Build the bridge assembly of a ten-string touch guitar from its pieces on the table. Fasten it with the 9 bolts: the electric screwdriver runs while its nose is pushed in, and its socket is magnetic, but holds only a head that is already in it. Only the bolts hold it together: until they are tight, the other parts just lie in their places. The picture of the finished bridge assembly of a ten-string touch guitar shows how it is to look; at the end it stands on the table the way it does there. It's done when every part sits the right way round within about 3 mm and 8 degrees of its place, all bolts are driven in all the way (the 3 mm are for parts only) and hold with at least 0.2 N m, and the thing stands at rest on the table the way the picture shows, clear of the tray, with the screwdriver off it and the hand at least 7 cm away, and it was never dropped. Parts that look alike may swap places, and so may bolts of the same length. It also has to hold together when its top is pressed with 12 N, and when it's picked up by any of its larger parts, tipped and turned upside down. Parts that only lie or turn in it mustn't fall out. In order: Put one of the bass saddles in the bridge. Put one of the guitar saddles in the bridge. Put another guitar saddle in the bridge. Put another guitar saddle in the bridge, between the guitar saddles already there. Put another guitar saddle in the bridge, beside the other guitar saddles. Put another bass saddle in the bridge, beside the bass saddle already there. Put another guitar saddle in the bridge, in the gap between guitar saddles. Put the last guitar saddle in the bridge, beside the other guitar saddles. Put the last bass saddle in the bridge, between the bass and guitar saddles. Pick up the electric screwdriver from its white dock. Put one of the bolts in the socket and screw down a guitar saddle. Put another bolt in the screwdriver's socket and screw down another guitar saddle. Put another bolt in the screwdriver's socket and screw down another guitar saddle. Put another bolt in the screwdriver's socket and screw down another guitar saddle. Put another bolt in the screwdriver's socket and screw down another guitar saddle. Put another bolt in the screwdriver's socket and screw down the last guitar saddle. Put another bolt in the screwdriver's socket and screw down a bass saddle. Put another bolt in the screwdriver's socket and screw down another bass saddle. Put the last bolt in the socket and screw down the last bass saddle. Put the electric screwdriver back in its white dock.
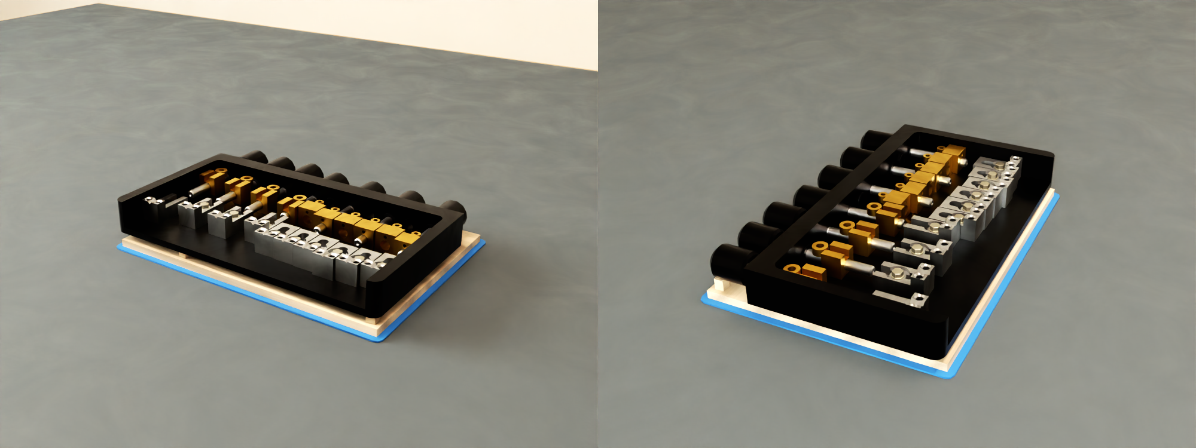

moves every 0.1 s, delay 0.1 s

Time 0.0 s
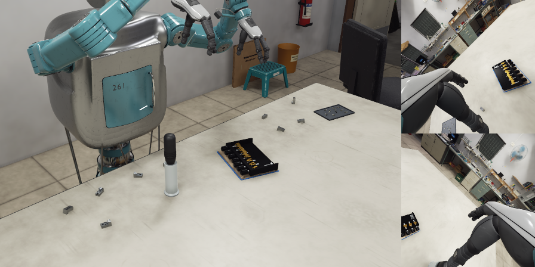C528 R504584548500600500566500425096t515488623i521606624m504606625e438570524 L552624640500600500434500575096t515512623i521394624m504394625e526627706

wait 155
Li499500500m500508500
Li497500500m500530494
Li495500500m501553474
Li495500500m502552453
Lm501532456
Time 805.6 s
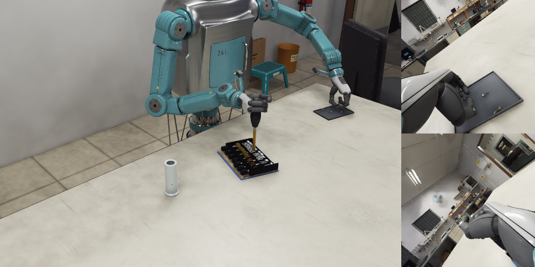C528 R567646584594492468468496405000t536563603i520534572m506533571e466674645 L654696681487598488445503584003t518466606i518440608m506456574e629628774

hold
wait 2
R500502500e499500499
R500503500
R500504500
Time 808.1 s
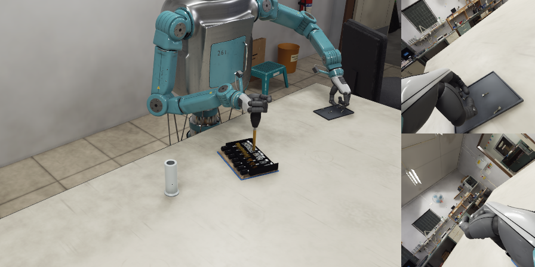C528 R567647583594492468468496405000t536563603i520534572m506533571e467675648 L654696681487598488445503584003t518466606i518440608m506456574e629628774

hold
hold
hold
hold
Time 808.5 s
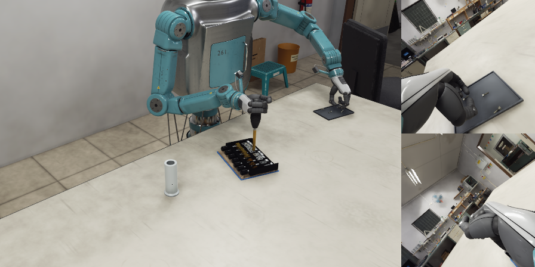C528 R567647584594492468468496405000t536563603i520534572m506533571e467675648 L654696681487598488445503584003t518466606i518440608m506456574e629628774

R500503500
hold
R500504499
hold
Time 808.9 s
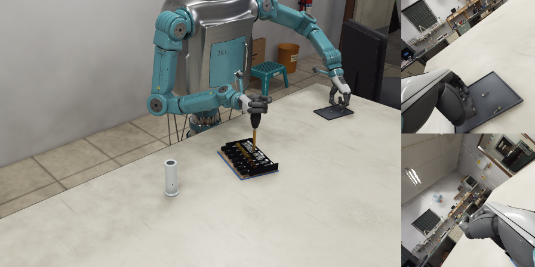C528 R567648584594492468468496405000t536563603i520534572m506533571e467675648 L654696681487598488445503584003t518466606i518440608m506456574e629628774

hold
R500503500
hold
hold
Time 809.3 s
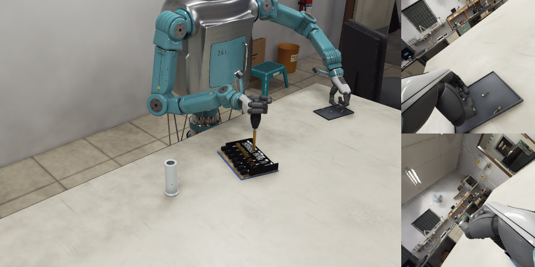C528 R567648583594492468468496405000t536563603i520534572m506533571e467675648 L654696681487598488445503584003t518466606i518440608m506456574e629628774

Ri501510485
hold
hold
hold
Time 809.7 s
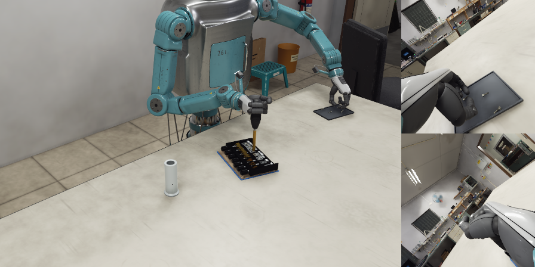C528 R567648583594492468468496405000t536563603i519535572m506534571e467675648 L654696681487598488445503584003t518466606i518440608m506456574e629628774

hold
R500504500
Ri502510484
R500504499
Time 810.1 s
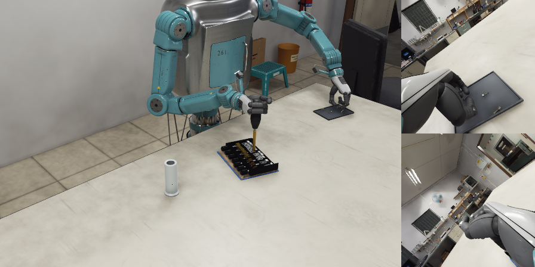C528 R567648584594492468468496405000t536563603i519535572m506534571e467675649 L654696681487598488445503584003t518466606i518440608m506456574e629628774

hold
hold
hold
hold
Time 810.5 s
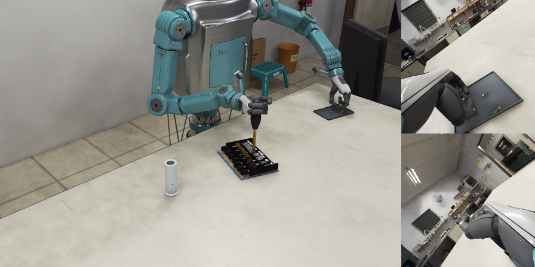C528 R567648583594493468468496405000t536563603i519534572m506534571e467675649 L654696681487598488445503584003t518466606i518440608m506456574e629628774

hold
hold
hold
hold
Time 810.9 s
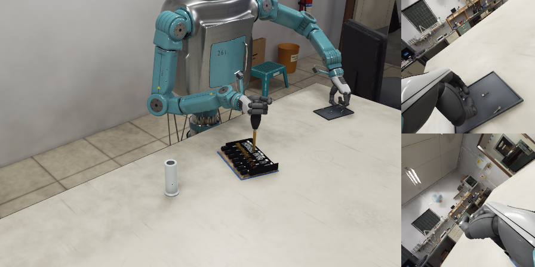C528 R567648583594493468468496405000t536563603i519534572m506534571e467675649 L654696681487598488445503584003t518466606i518440608m506456574e629628774

R500503500i503510484
hold
R499501499
R499498499
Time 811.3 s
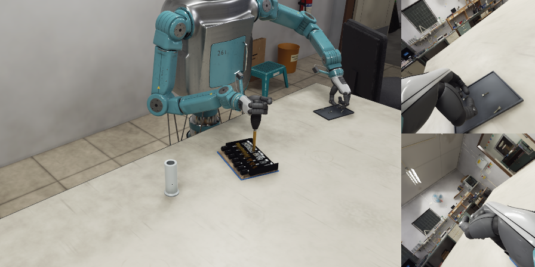C528 R567649584595493468468496405000t536563603i520534572m506533571e467675648 L654696681487598488445503584003t518466606i518440608m506456574e629628774

R499497500i502510485
hold
R500499500
hold
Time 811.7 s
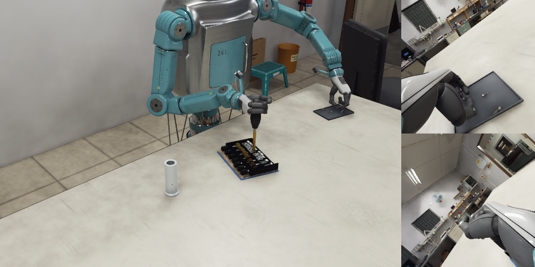C528 R567648583594492468468497405000t536563603i520534572m506533571e467675649 L654696681487598488445502584003t518466606i518440608m506456574e629628774

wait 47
Ri501510485
hold
hold
Ri502510485
hold
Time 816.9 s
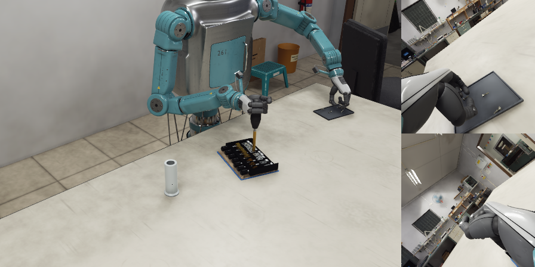C528 R567648583594492468468496405000t536563603i520534572m505533571e467675649 L654696681487598488445502584003t518466606i518440608m506456574e629628774

hold
hold
hold
hold
hold
hold
hold
Ri503510485
hold
hold
hold
hold
hold
hold
hold
hold
Ri502510485
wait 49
Rm501511487
Ri502510484
hold
hold
hold
hold
Rm500511486
hold
hold
hold
hold
hold
hold
hold
L500499500500505500500
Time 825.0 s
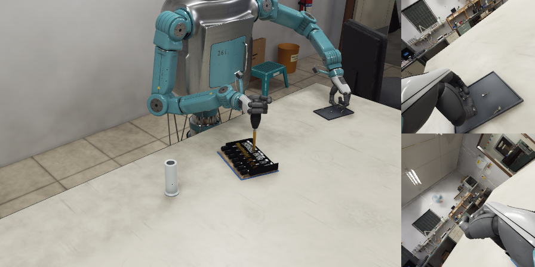C528 R567648583594492468468496405000t536563603i519534572m506534571e467675649 L654696681487598488445502584003t518466606i518440608m506456574e629628774

L499498499500513500500
L498498498501521500500
L498498498501527500500
L497498498500531500500
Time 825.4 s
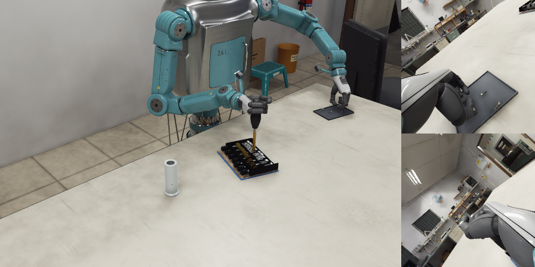C528 R567648583594492468468496405000t536563603i519534572m506534571e467675649 L653696681485599493465502594003t518466606i518440608m506456574e631627773

L496498498500533500500
L495497497500533500500
L495498496500532500500
L495499497501532500500
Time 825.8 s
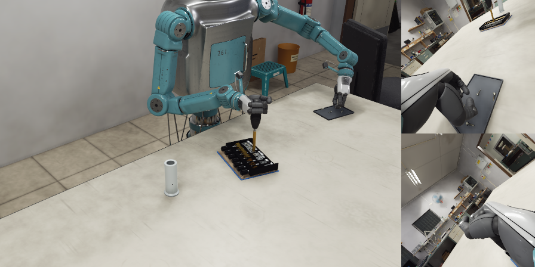C528 R567648583594492468468496405000t536563603i519534572m506534571e467675649 L652695680483599500512502599003t518466606i518440608m506456574e633630766

L495499497501533500500
L495499497501533500500
Rm500511486 L495500497501532500500
L495500497501532499500
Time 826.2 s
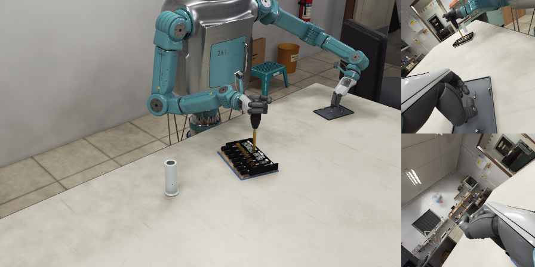C528 R567648583594492468467496406000t536563603i519534572m506534571e467675649 L650694678485598509556501583003t518466606i518440608m506456574e635635753

L495500498501532499500
L495500498501532499500
L495501498501532499500
L495501498501532499500
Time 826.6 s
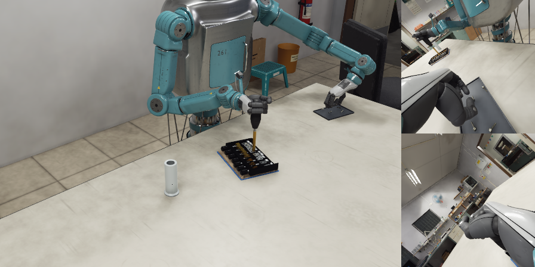C528 R567648583594492468467496406000t536563603i519534572m505534571e467675649 L647695677492599515588500548003t518466606i518440608m506456574e636636738

Ri503510484 L495500498501532499500
L495500498500532499500
L495501498500532499500e499495477
L495502499500532499500
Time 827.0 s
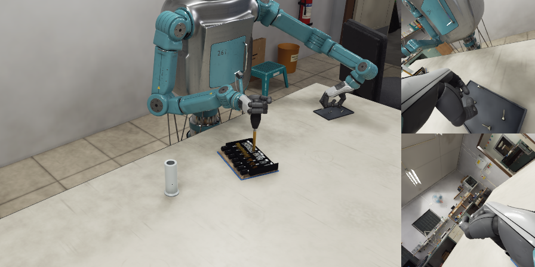C528 R567648583594492468467496406000t536563603i520534572m505534571e467675649 L645695676501599517600499502003t518466606i518440608m506456574e635635726

L495502499500532499500e500490482
L495502499500527500500e502487485
L497501499500521500500
L498501500500513500500
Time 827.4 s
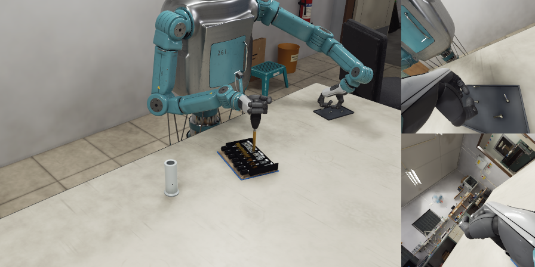C528 R567648583594492468468496405000t536563603i520534572m505534571e467675649 L643696676508599515592498460003t518466606i518440608m506456574e635631719

hold
hold
Ri502510484m500510485
hold
hold
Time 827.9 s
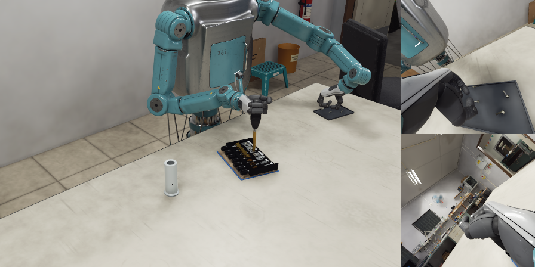C528 R567648583594492468468496405000t536563603i520534572m505533571e467675649 L643696676509599514588498453003t518466606i518440608m506456574e635630717

hold
hold
hold
Rm500511486
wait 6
L505500500
L518501502500497500500
L529503503501494500500
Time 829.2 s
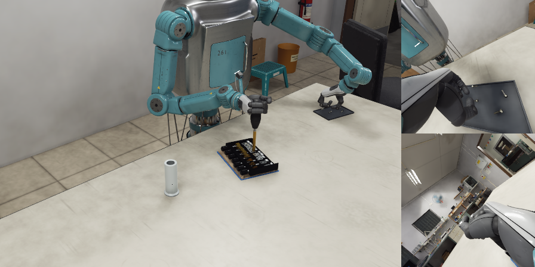C528 R567648583594491468468496405000t536563603i520534572m505533571e467675649 L645696676509599514589498454003t518466606i518440608m506456574e635630717

R500500500 L532505503500493499500
L530507503500494499500
L520507503
L507507501500499499500
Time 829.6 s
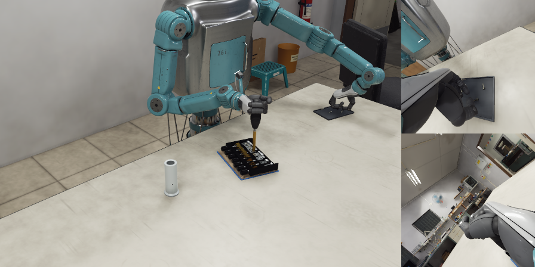C528 R567648583594492468467496406000t536563603i520534572m505533571e467675649 L657698678508599515593499462003t518466606i518440608m506456574e632628708

L502507500
L501507500
L500506499
L500505499
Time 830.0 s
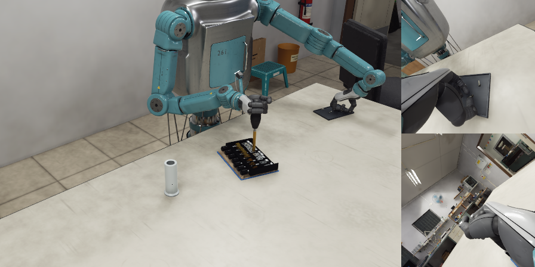C528 R567648583594492468467496405000t536563603i520534572m505533571e467675649 L658701678508599515593498463003t518466606i518440608m506456574e630629703

Rm501511486 L500505499
L500505500500500500500t499500501
L500505500t499500501
Lt500497499i500503499m500500499
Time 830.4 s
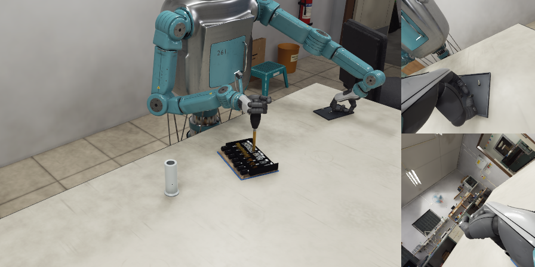C528 R566648583594491468467496405000t536563603i520534572m506533571e467675649 L658701678508598515593498463003t518466606i519440607m506456574e628629700

Lt500494498i500505498m500500497
L499505500t500493497i501506497
Li501505499m500500497
Lt500496499m500500497
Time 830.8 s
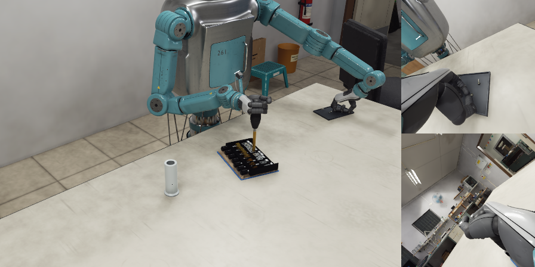C528 R567648583594492468468496405000t536563603i520534572m506533571e467675649 L658702677509598515593498463000t519461604i519445605m506456571e627629699

Lt500496499m500500497
Rm500511487 Lt500496499i500503499m500500497
Lt500495499m500500497
Li501504499m500500497
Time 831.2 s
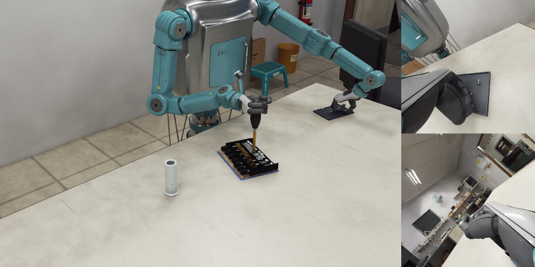C528 R567648583594492468468496405000t536563603i520534572m506533571e467675649 L658702677509598515593498463000t519460604i519446605m506456568e627629699

L499503501i501504499m500500497
L499501501t500495498m500500497
Rm500511486 L499498501m500499498
L499495501
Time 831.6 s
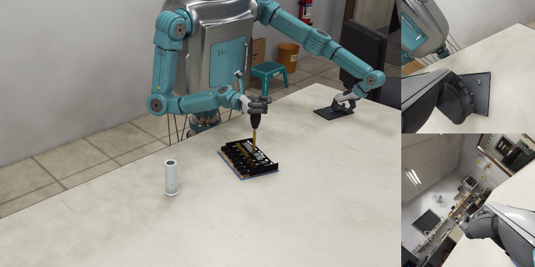C528 R567648583594492468468497405000t536563603i520534572m506534571e467675649 L658702677508598515593498463000t519460604i520446606m506456564e628629700

L500492500t500494498i500505498m500499499
L500490500
L500491500i501506497
L500495500
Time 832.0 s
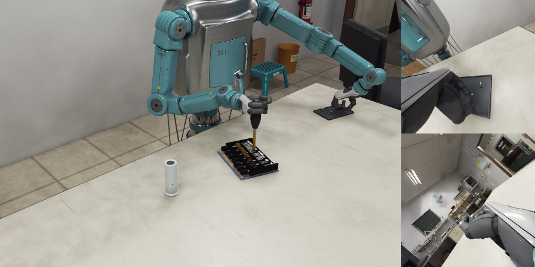C528 R567648583594492468468496405000t536563603i520534572m505534571e467675649 L658698677508598515593498462000t518459605i519446607m506455563e631628705

hold
hold
Ri502510485
hold
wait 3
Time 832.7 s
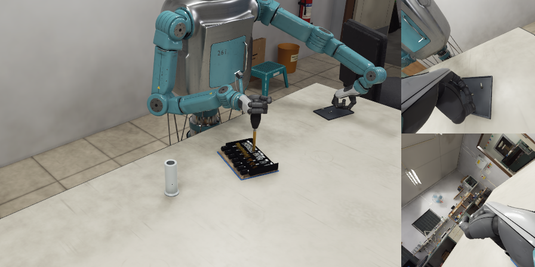C528 R567648583594492468468496405000t536563603i519534572m505534571e467675649 L658697677508598515593498463000t518459605i520446607m506455563e632628706

R500499500 L499497499500496500500
R500498500 L497493498500491500500
R500496501 L496489497500487500500
R500495501 L494487496500483500500
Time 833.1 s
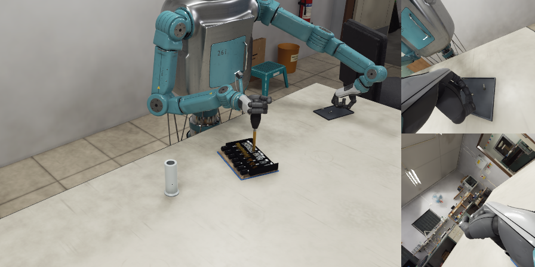C528 R567648583594492468468497405000t536563603i519534572m505534571e467675649 L657696677507598516596498471000t518459605i520446607m506455563e632628707

R500494501 L493486494501481500500
R500494500 L493488493501481500500e507496512
R500492500 L492488492502481500500
R500491500 L492488492503482500500
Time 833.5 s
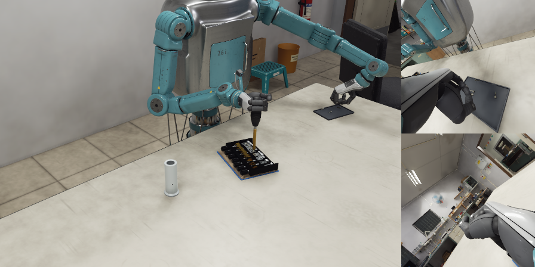C528 R567645583594491468468496405000t536563603i519534572m505534571e467675648 L655690674503598519600497497000t518459605i520446607m506455563e635627713

R501490501 L492490492505482501500
R502488501501499500500e502499491 L492491491506482501500
R504487502502499499500 L492492490507483502500
R505486503503499499500 L492493490508483502500
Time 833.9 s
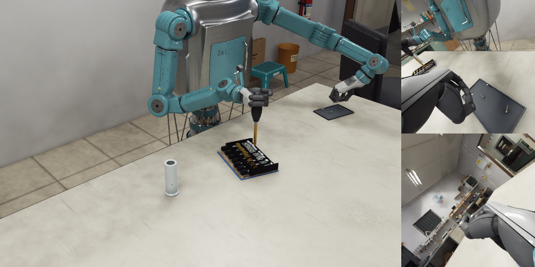C528 R567640584594491469468497405000t536563603i519534572m505534571e468675646 L651685671496596527597497524000t518459605i520446607m506455563e636626715

R506486504503498499500i502510484 L491494490507483502500
R506487504503498499500e507499491 L490494490507483502500
R507487504503498499500m500510485 L490495491507483503500
R508488505503498498500 L491496491507483504500
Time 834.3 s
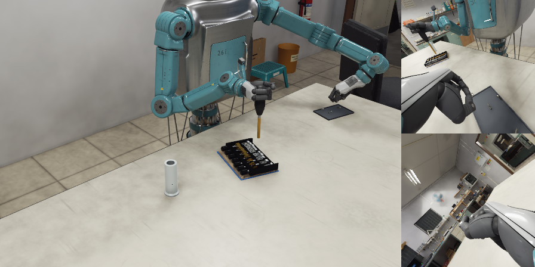C528 R570635585595490470470502405000t536563603i519534572m505534571e471674643 L647683667485593535588496547000t518459605i520446607m506455563e636626714

R509488506503498498500 L492496491506482504500
R508489506503498499500 L491496490506482504500
R509489505503498499500e512499494 L491497491506483505500
R510491505503498498500e511498490 L491497491506483505500
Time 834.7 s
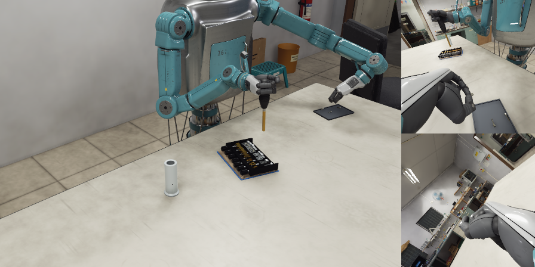C528 R573630588595488473473507404000t536563603i519534572m505533571e476674641 L643681663470588538574495568000t518459605i520446607m506455563e636627715

R511491506503498498500e509497485 L491498491506483505500t501495497
R511492507503498499500e510497488 L491499491505483506500
R511492507503498499500m500511486 L491498491504483506500
R511493507503498499500 L490499492504482506500e502504514
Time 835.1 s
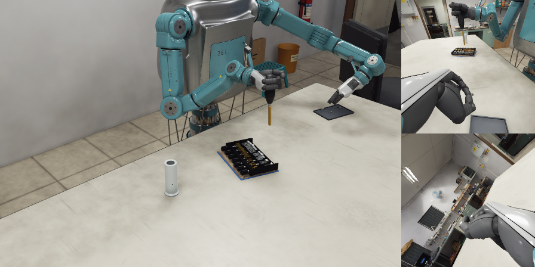C528 R578627590596486475476512404000t536563603i519534572m505533571e481673637 L638680659454581536555494583000t518459605i520446607m506455563e636630717

R512494507503498498500e514499500 L490499491504482506500
R512493507503498498500 L490499491504483507500
R513494507504498499500 L491499491503483508500
R513494508504498499500 L491498492502483507500
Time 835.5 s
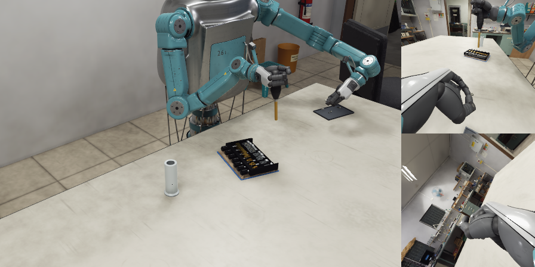C528 R583624593596484477480517404000t536563603i519534572m505533571e486673638 L633679655439574527533492594000t518459605i520446607m506455563e636632723

R512495508503498498500 L490499492502483507500
R511496508503498498500e512498502 L490500492502482507500
R512496507503498498500m501511486 L490500492501482508500
R513496507503498498500 L490500493501483508500
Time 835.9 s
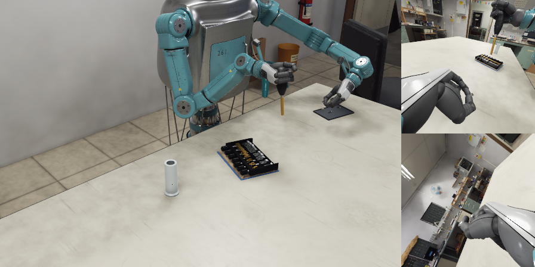C528 R588622596596482479483522404000t536563603i519534572m505533571e492673639 L628678651426566512508491599000t518459605i520446607m506455563e636635731

R514497508503498499500 L490500494501483508500
R514498508504498499500 L489500493500482508500e498504522
R513498508504498499500 L489501493499482508500
R513498507503499498500e511497503 L489501493499483508500
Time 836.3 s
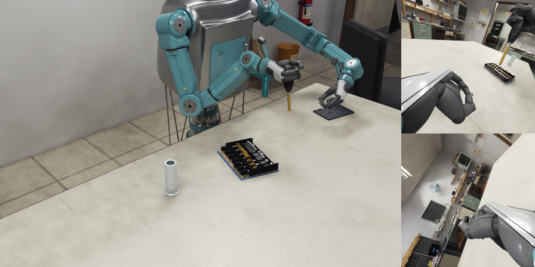C528 R594621600596480481487528405000t536563603i519534572m506533571e498672641 L624678647418557492484490598000t518459605i520446607m506455563e635638740

R513499507503499498500e509496497 L489500492498483508500
R514500508503498499500e507496491 L488500493498483507500
R513500508503498499500m500511486e508496493 L488500493498483507500
R513500508503498498500e508496494 L489499493497482507500
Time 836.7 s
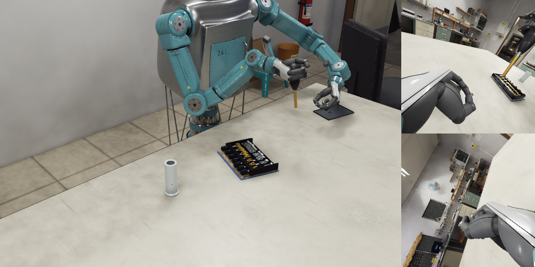C528 R600621603596478482490532406000t536563603i519534572m506533571e502670641 L619678643417548470461489591000t518459605i520447607m506455563e633640748

R513500508504498498500e507495491 L489499493497482507500
R513501507504498499500 L488499493497483507500
R510500505503498499500e506496496 L490498494497486506500
R508500505e504497494 L494498496497489504500
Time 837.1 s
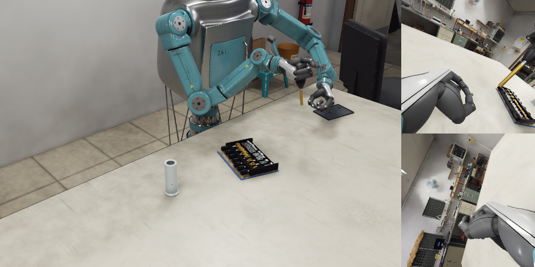C528 R605621606596476483493536407000t536563603i519534572m505533571e505669638 L614677639422539451442487581000t518459605i520447607m506455563e632640753

R506499504501499500500e504497493 L495498497498491503500e507489498
R506500503502499500500i503510485e504497494 L492497496497493503500
R507500504502499499500 L490495495497493504500
R510500506502499499500e506496496 L491494494498491504500
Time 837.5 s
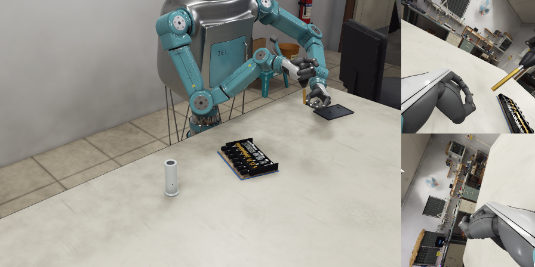C528 R608621608595474485495539408000t536563603i520534572m506533571e507667636 L611676637428532438432487572000t518459605i520447607m506455563e633638754

R511500507503498499500e507494493 L496492495498491503500
R509501505e506495492 L499491495
R506500503502499500500 L500493496500498500500
R503500502 L500496498
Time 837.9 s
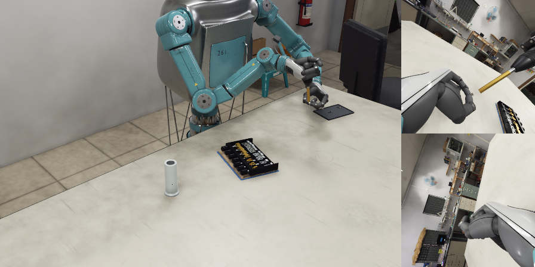C528 R612622610595473486498541409000t536563603i520534572m506533571e510665634 L609672634434528431426486566000t519459605i520447607m506455563e621652756

hold
R500499500500500500500
R500500500
hold
